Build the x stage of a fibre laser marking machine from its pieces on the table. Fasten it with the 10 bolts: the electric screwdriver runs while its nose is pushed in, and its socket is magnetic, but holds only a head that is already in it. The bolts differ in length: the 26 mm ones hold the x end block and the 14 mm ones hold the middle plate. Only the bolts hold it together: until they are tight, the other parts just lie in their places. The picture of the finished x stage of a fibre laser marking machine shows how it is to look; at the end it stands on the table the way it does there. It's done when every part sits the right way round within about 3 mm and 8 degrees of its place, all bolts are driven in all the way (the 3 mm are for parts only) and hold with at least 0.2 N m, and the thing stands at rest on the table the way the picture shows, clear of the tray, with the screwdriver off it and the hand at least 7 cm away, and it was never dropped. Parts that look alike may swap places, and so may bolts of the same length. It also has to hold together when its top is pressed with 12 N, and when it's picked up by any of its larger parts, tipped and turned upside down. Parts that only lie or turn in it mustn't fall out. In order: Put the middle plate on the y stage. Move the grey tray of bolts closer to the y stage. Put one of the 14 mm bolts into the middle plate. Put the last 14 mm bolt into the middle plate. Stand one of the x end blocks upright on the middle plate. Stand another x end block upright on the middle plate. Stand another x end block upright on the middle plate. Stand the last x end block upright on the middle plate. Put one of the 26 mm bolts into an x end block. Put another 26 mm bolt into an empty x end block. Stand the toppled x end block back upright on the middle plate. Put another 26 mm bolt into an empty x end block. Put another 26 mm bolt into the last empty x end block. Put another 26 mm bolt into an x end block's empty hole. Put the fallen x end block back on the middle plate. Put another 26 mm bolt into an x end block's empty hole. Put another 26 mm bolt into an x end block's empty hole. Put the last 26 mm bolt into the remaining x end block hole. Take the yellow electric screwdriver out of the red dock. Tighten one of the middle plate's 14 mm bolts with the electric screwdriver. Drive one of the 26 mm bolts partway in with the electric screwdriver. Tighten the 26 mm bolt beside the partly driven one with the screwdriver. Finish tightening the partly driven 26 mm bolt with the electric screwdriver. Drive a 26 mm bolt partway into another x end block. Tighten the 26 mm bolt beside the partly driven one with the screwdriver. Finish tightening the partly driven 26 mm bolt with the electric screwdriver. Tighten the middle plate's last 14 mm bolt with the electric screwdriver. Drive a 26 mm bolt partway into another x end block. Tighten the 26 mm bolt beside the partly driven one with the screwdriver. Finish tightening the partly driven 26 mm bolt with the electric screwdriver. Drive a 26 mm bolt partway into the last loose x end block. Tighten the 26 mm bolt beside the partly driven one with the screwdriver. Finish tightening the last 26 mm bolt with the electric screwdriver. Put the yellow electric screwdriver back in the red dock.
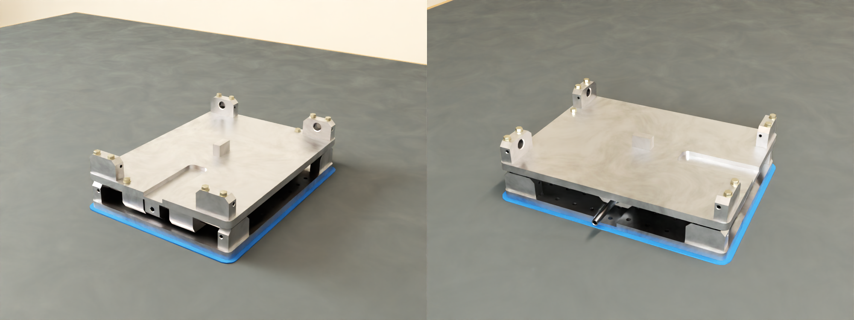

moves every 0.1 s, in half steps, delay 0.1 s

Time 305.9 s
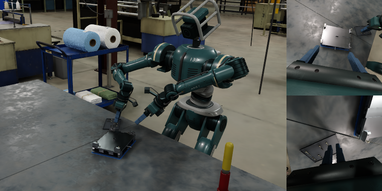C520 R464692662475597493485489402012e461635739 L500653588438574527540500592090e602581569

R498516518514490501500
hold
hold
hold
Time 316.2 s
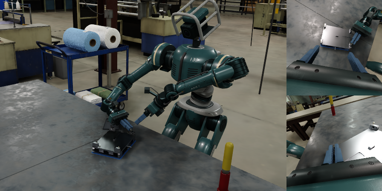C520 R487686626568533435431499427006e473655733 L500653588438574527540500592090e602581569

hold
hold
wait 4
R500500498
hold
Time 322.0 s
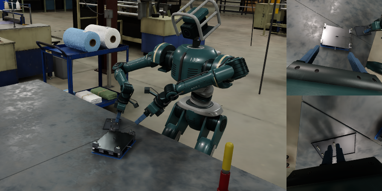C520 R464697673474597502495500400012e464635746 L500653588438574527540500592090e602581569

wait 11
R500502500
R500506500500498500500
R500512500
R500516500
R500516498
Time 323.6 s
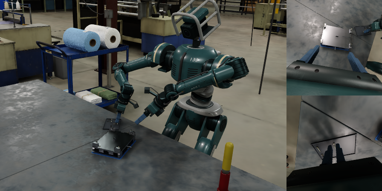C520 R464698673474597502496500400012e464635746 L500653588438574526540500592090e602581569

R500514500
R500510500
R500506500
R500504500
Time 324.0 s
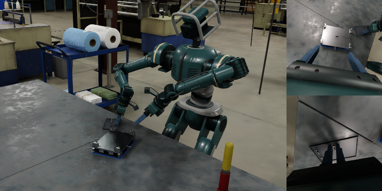C520 R464701673474597501496500400012e464637746 L500653588438574526540500592090e602581569

R500502500500498500488
hold
R500502502500500500500
R500500502
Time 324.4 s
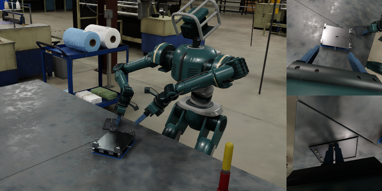C520 R464701673474597501497500400006e464637746 L500653588438574526540500592090e602581569

hold
hold
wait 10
R500496500
R500486498498502500500
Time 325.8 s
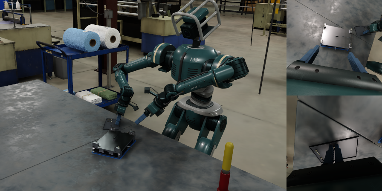C520 R464701673474597501496500400006e464637746 L500653588438574527540500592090e602581569

R499472492492506499500
R500460482486510497500
R501448466477516494500
R503444452471522491500
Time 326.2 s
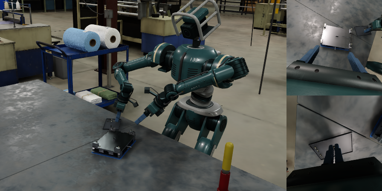C520 R464694670476597495491493401006e464635747 L500653588438574527540500592090e602581569

R506444440467526489500
R507448432463530486500
R508452424463530486500
R506456420463528484500
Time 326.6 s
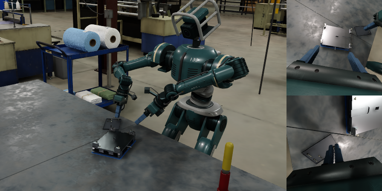C520 R465682657481595475469470410006e463634746 L500653588438574527540500592090e602581569

R502460418466526480500
R502464418466526478500
R507468414466526478500
R507474414466526477500
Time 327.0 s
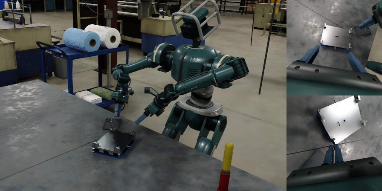C520 R466674639487588454446455429006e463638739 L500653588438574526540500592090e602581569

R507478412466524475500
R505482412467522473500
R503484414467522471500
R503488414469520469500
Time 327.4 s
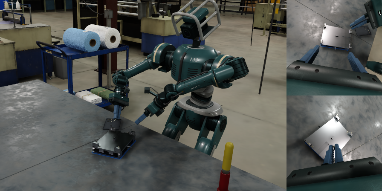C520 R467670620494576435426453452006e465645729 L500653588438574526540500592090e602581569

R503494412469518467500
R505500410469518467500
R505506412471516465500
R505512414472514463500
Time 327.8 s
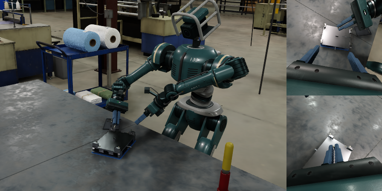C520 R468669601502560420410466473006e470653719 L500653588438574526540500592090e602581569

R506520420472514463500
R507530430474512463500
R505536446477508468500
R504540462482506474500
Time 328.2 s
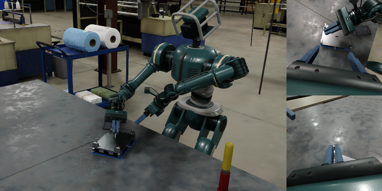C520 R470674584508542410402489486006e478660708 L500653588438574526540500592090e602581569

R502536478490504483500
R501526488493502491500
R500516496496500496500
R500510500
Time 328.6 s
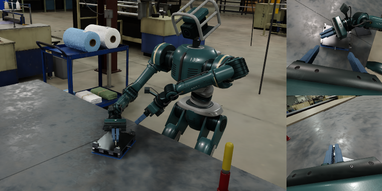C520 R470680580511533406401499489006e483664704 L500653588438574526540500592090e602581569

hold
hold
hold
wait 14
R500504500499500506500
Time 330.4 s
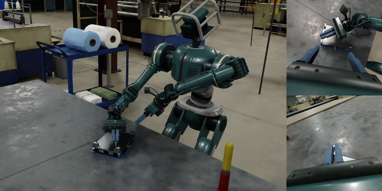C520 R470681580511533406401500488006e483664704 L500653588438574527540500592090e602581569

R498508500499500510500
R498510500
R500508500
hold
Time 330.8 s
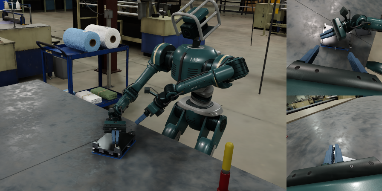C520 R470683580509533406401495488006e483664704 L500653588438574526540500592090e602581569

R500504500
R500504500
R500506500
R500508500
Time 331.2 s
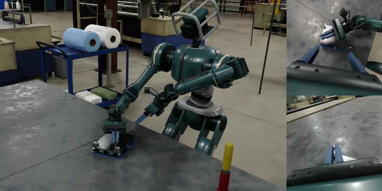C520 R470684580510533406401495488006e484664704 L500653588438574527540500592090e602581569

R500510500
R498510502
R498510502
hold
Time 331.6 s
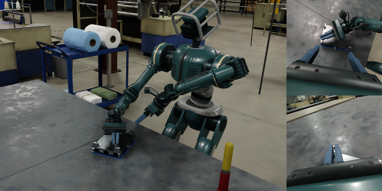C520 R470686580510533406401495488006e484665704 L500653588438574527540500592090e602581569

hold
hold
hold
Re492494501
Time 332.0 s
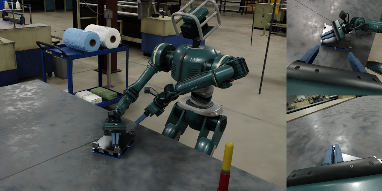C520 R470686580510533406401495488006e484665704 L500653588438574527540500592090e602581569

hold
R500500500
hold
hold
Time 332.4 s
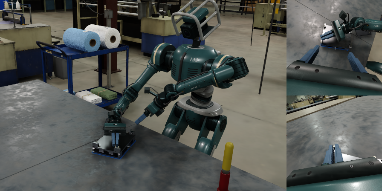C520 R470686580510533406401495488006e483664704 L500653588438574527540500592090e602581569

hold
hold
hold
hold
hold
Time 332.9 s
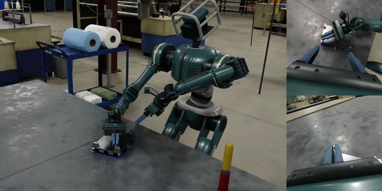C520 R470686580510533406401495488006e483664704 L500653588438574527540500592090e602581569

hold
hold
hold
hold
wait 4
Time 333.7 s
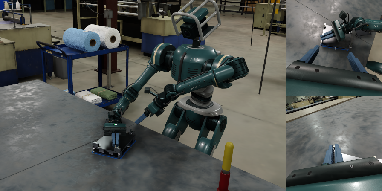C520 R470686580510533406401495488006e483664704 L500653588438574527540500592090e602581569

hold
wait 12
R500500500500500502514
R500500500500500502511
hold
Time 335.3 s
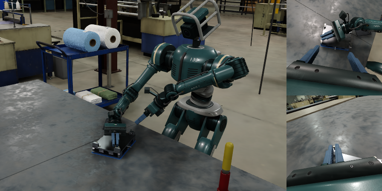C520 R470686580509533406401495488012e483664704 L500653588438574527540500592090e602581569

hold
hold
R500498502
R500496502
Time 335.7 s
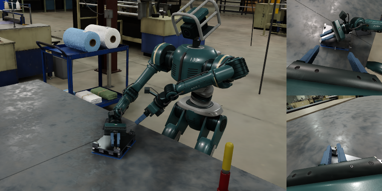C520 R470686580509533406401494488017e483664704 L500653588438574527540500592090e602581569

R499492506
R499484512502500500500
R496474522504500502500
R495464530505498509500
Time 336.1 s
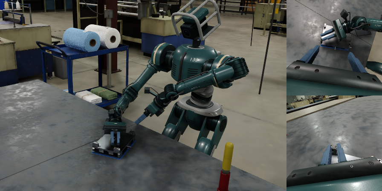C520 R470684581509534406401494488017e482664706 L500653588438574527540500592090e602581569

R494462544512496519500
R490462561519494530503
R488474579526490539500
R487488591532486543496
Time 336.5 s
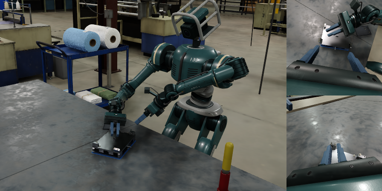C520 R468676591506543410403482485018e477660714 L500653588438574527540500592090e602581569

R484500599536482544500
R482506603538480544500
R483510605538478542500
R483514607538476540496
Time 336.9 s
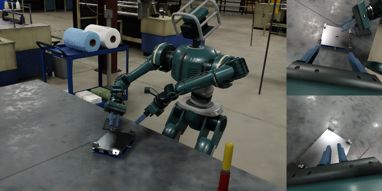C520 R464675612498565424416458466017e468651728 L500653588438574527540500592090e602581569

R485520607540472538500
R487524607541470534500
R487528607541470530500
R485530607543468528500
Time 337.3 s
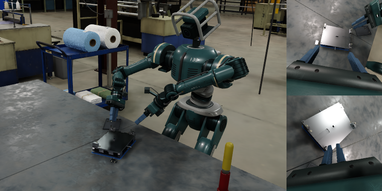C520 R461678635489582444439450439013e464640741 L500653588438574527540500592090e602581569

R485532607546466527503
R485532605546466525500
R484536603546464521495
R482540601547464517500
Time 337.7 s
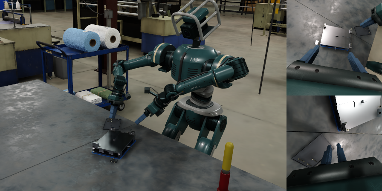C520 R458684658481593469466464413016e464631750 L500653588438574527540500592090e602581569

R485544589543468512500
R488542575539472510500
R493534552527480507500
R497524530518486504500
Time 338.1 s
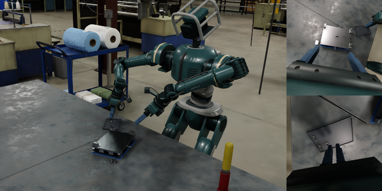C520 R454693677475597494492492401012e465628755 L500653588438574527540500592090e602581569

R499514514510494501500
hold
hold
hold
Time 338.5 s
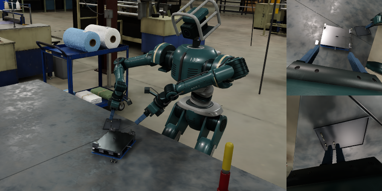C520 R454696681474597501498500400012e465629755 L500653588438574526540500592090e602581569

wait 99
R502492498500496500500
R503482492500494500503
R502466480498490500500
R505452468498484500503
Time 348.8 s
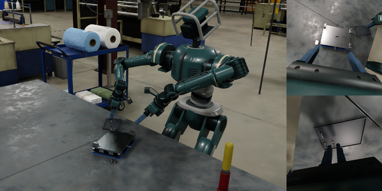C520 R454694680474597500501500400015e465628755 L500653588438574526540500592090e602581569

R507442454498478500500
R510440441498476498503
R511442433498476498500
R513446427498476500503
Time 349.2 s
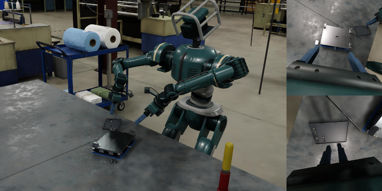C520 R456681669475597494517498401021e462628749 L500653588438574526540500592090e602581569

R512452421498474502500
R510460417496474502504
R511466415496476502500
R511472415498476502503
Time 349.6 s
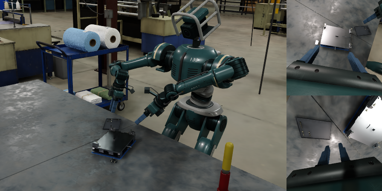C520 R459671651477596487536497407028e459630734 L500653588438574526540500592090e602581569

R511480413498474502500
R511486413496474502503
R511492411496476504500
R511496411496476504503
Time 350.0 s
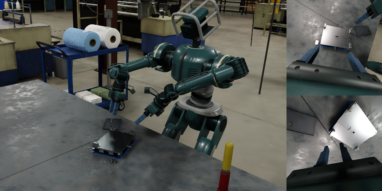C520 R461667632478596481553495415034e458631717 L500653588438574526540500592090e602581569

R515502411496476504500
R517508413496476504503
R517516411495476506500
R515524409495476506500
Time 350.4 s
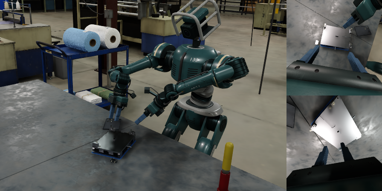C520 R465668613480595475567495426040e461631701 L500653588438574526540500592090e602581569

R513530411495476506500
R511536415493476505503
R510542421493476505500
R510548425495476506500
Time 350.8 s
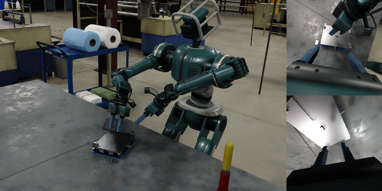C520 R468675594481593469580496440043e467631687 L500653588438574526540500592090e602581569

R507554428495476508500
R505558434493476507500
R504556444493478505500
R504552456495482506500
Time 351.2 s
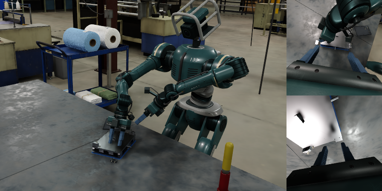C520 R469686579483591463590499455043e475633676 L500653588438574526540500592090e602581569

R503542470495486506500
R502528482498492504500
R501516494
hold
